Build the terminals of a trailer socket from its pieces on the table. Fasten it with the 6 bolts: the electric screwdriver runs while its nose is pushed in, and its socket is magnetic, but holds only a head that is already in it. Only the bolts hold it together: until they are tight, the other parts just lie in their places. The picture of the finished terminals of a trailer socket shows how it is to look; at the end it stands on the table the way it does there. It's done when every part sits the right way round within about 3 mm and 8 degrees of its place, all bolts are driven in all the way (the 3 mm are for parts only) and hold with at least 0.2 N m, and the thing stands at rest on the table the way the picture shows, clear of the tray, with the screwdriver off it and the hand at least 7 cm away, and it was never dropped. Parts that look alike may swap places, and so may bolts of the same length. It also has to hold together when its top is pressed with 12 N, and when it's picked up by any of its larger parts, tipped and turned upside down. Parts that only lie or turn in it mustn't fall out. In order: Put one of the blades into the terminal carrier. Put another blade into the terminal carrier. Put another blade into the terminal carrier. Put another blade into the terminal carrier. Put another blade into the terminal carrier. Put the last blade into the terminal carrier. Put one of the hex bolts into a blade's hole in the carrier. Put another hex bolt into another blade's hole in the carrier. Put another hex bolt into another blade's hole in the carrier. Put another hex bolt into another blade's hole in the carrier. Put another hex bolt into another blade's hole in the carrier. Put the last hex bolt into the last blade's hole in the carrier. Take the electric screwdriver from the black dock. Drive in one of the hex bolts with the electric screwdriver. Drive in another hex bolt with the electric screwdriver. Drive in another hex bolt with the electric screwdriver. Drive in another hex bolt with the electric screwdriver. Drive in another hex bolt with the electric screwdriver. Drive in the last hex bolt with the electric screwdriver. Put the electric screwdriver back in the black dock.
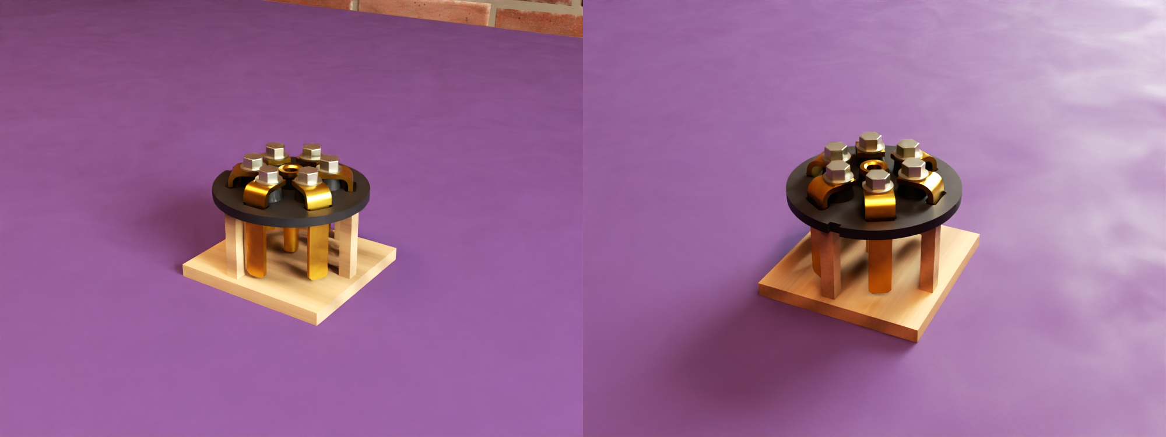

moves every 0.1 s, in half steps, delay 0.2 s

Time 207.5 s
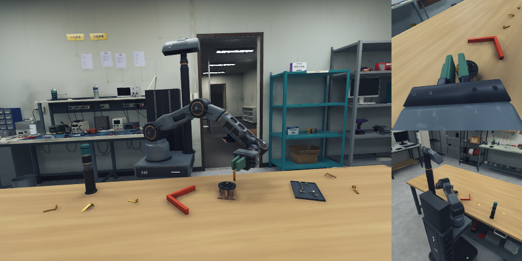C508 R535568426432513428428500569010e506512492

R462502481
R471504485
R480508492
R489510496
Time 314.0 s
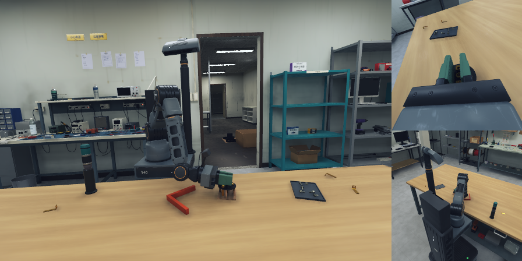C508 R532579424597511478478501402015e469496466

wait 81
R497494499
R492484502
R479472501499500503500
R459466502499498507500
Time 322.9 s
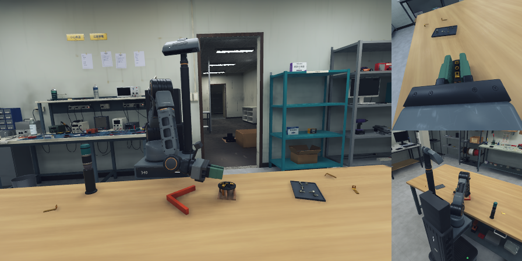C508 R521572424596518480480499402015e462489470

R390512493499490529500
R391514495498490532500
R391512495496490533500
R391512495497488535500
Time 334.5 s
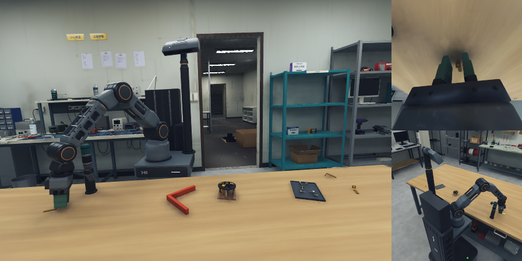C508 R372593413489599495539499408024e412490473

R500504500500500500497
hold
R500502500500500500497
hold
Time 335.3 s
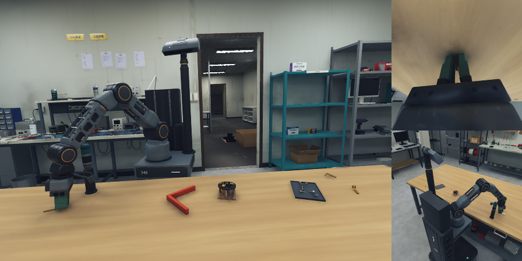C508 R372595413489599495539500408012e412491472

R500500500500500500497
hold
hold
hold
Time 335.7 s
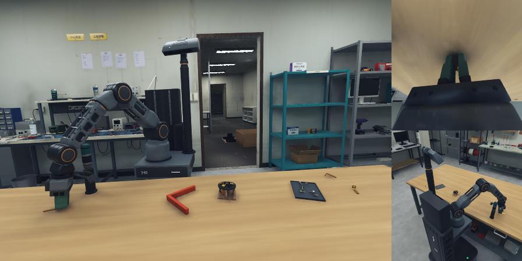C508 R372595413489599495539500408010e412491472

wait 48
R500498500
R500486500
R502472499
R515458499502498495500
R536450501506498490500
R567454501511496486500
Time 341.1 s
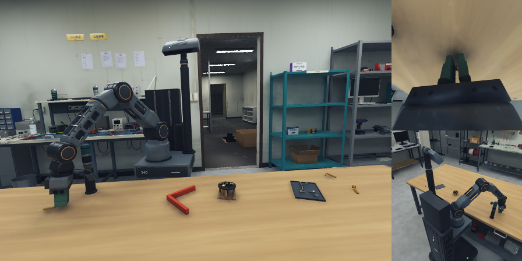C508 R372591413489599494539499408010e412489473

R595468503513494481500
R608482504517494476500
R611488504518494473500
R613490504519494471500
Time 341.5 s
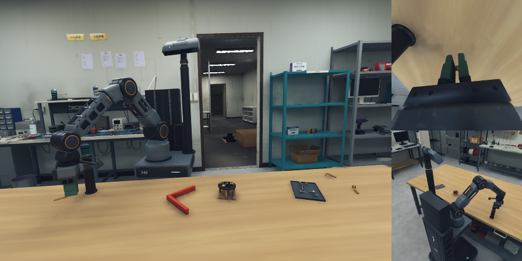C508 R386582414499600501542501409010e418485476

R612490506521494470500
R609490505523492469500
R605490505522492467500
R602490504522492467500
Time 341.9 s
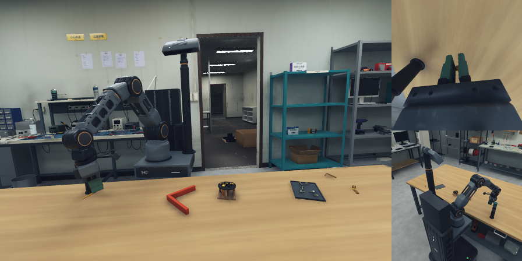C508 R410580415518597516547505412010e424484474

R600490505522492467500
R597490504523494469500
R596490505523494469500
R597488504522492467500
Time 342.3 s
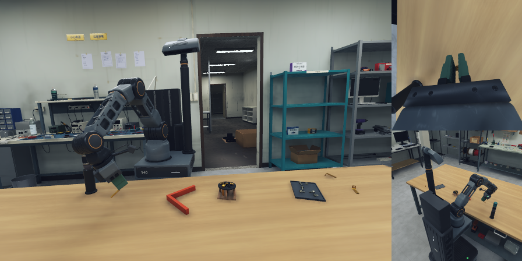C508 R432577416538587533554508416010e429487469

R597488502522492467500
R597488504523494469500
R597488504521494470500
R599486503522492467500
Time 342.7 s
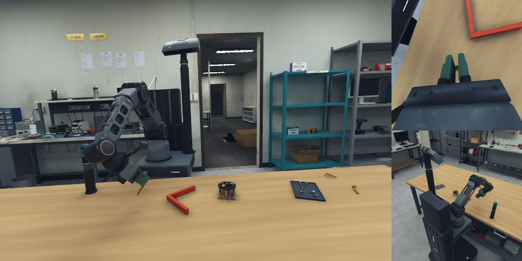C508 R453574417553569549561508421010e435492463

R603486502522492467500
R606486503521494470500
R608486504521494470500
R607486502520494473500
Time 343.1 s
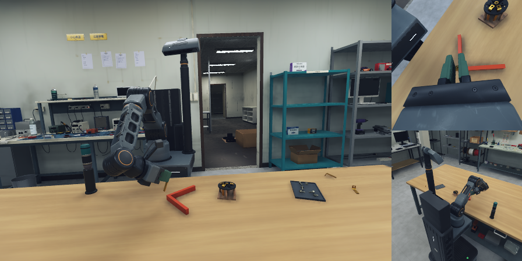C508 R474571418563547562567507426010e442499457

R606486503519496475500
R597488504516496477500
R584494504511496481500
R566498504509498487500
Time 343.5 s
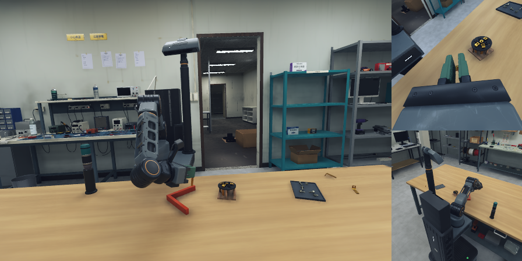C508 R497568419567524570572503430010e453507453

R554500505507500492500
R537504507
R523506507501500497500
R513504505
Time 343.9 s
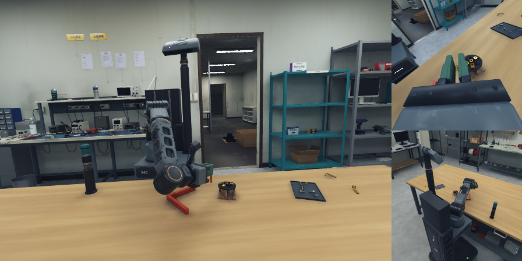C508 R512567421567512573574501432010e460513452

R508502503
R503502501
hold
hold
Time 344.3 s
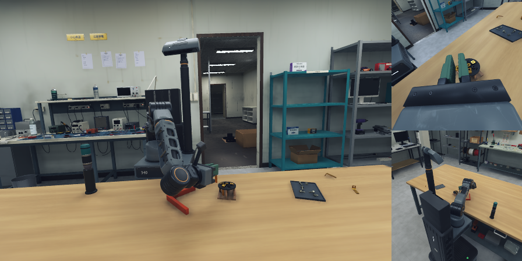C508 R516567422567511573574500432010e462514452

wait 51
R503500501
R511500504
R520500508
R529500515
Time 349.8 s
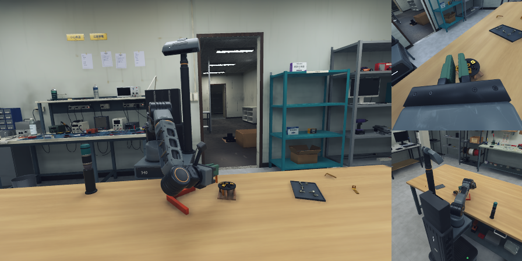C508 R516568422567511573574500432010e463514452

R537500518
R544502519501502502500
R544502519
R536504516
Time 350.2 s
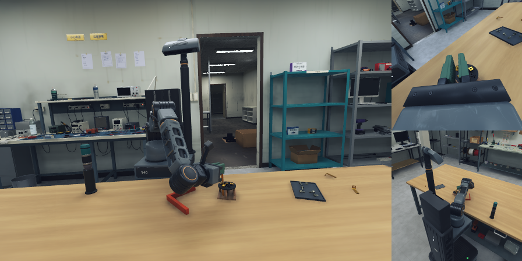C508 R523568425567511573574501432010e466514454

R526506512
R514510506
R505512502
R500508500
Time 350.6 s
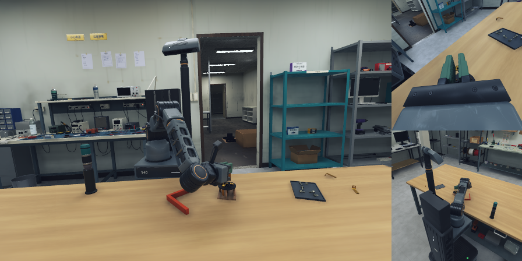C508 R530569429567511573573501432010e470514455

R500504500
hold
hold
hold
hold
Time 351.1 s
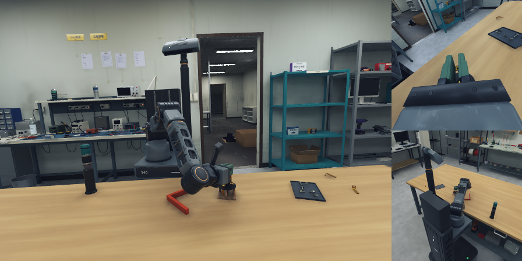C508 R531571429568511573573501432010e470515455

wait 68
R500502500
hold
R500502500
R500502500
R500504500
R500504500
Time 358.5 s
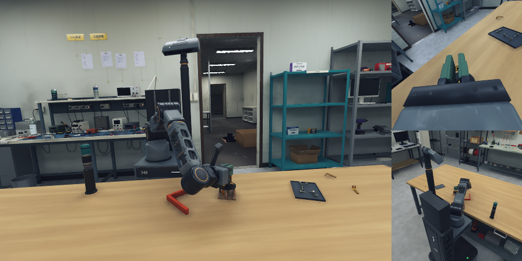C508 R531571429568511573573501432010e470515455

R500504500
R500506500
hold
R500506500
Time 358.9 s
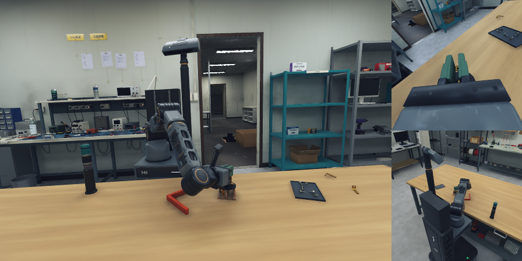C508 R531572429568511573573501432010e470516455

R498508501
R498508501
R500508500
R500510500
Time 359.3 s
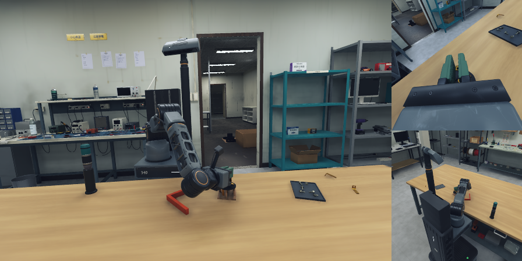C508 R531574429568511573573501432010e471517454

R500510500
R500508500
R500508500
R500510500
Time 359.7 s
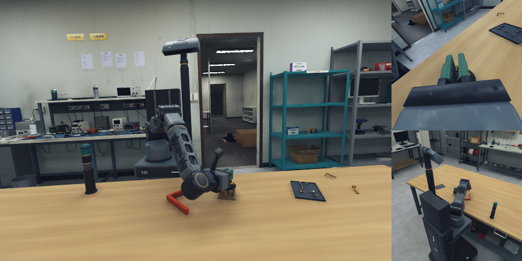C508 R531576429568511573573501432010e471518454

R500510500
R498508501
R498508501
R499508498
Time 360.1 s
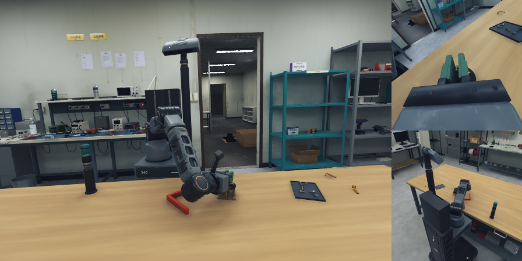C508 R531578429568511573573501432010e471519453

R499506498
R500504500
hold
R500500500
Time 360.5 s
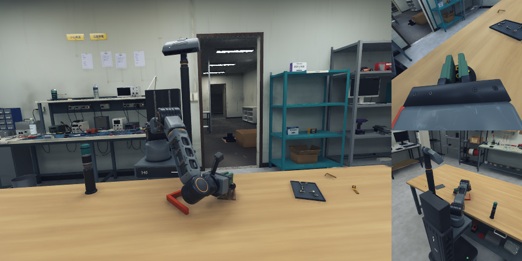C508 R531579429568511573573501432010e471521453

hold
hold
hold
hold
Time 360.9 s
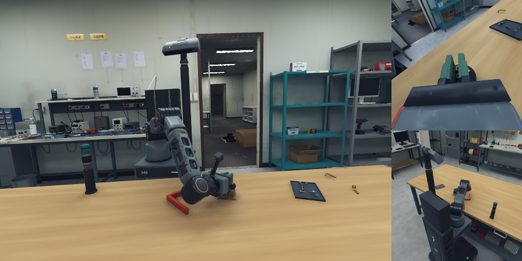C508 R531579429568511573573501432010e471521453

hold
R500500500500500500505
hold
hold
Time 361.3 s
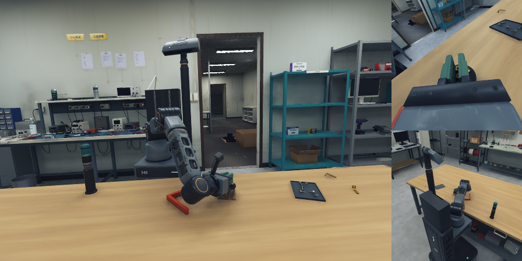C508 R531579429568511573573501432010e471521453

hold
hold
hold
hold
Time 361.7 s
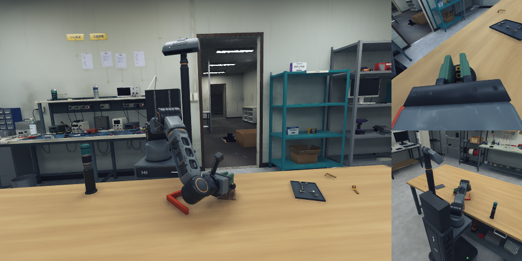C508 R531579429568511573573501432015e471521453

hold
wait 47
R500498500
R499490498
R497478499
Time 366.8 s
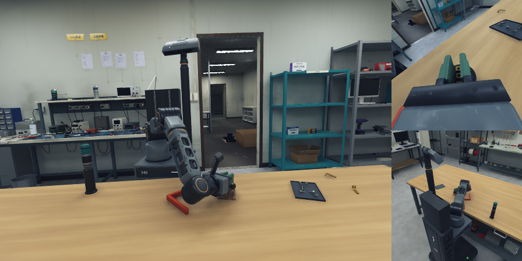C508 R531579429568511573573501432015e471521453

R496460495495500503500
R495446494487500506505
R493436495478498510500
R493432495473496513500
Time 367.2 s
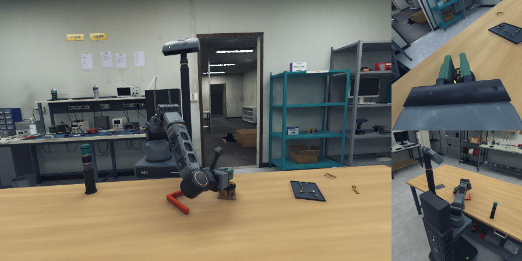C508 R530573428567514572573500432015e470517454

R493432495469496515500
R492436497469498515500
R493438499469498515500
R494440501470498517500
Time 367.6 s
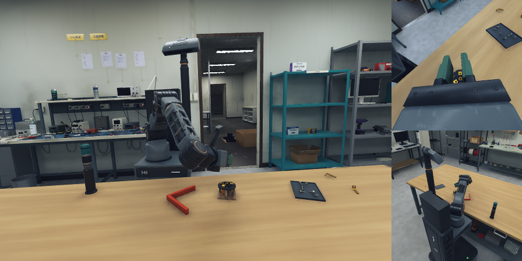C508 R529559427564535569575494434020e468503460

R495440503469498515500
R495436507468498513500
R495438509470498512500
R495442509473500509500
